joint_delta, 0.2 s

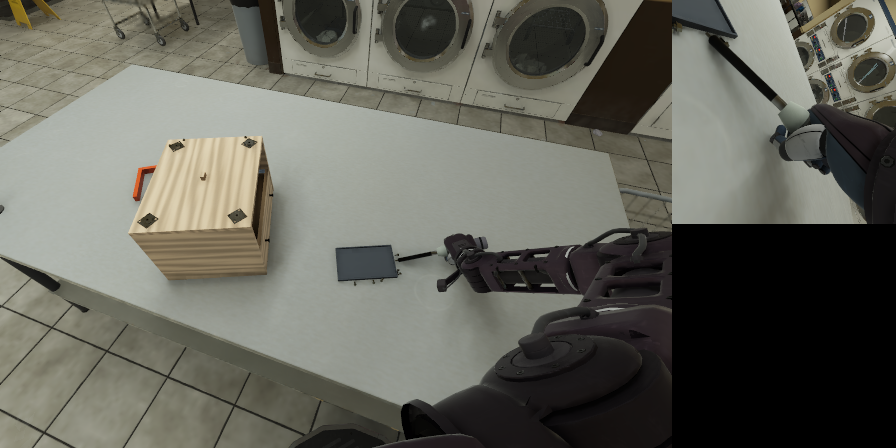R joints 22 71 -76 82 -19 -37 103, 385 -498 8, 8 -36 -93, 96 -22 17, 0, tips 30 53 86, 17 30 59, 4 29 59, -7 25 55, -18 24 54. Torso joints 743. Base. Head -26 51. Camera 119 -37 698, 56 -27 -78, -44 -90 0

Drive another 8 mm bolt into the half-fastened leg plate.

R496507502500496506506500t499502499i502509487m500509490r499510491l500509485 B500500500 E501500
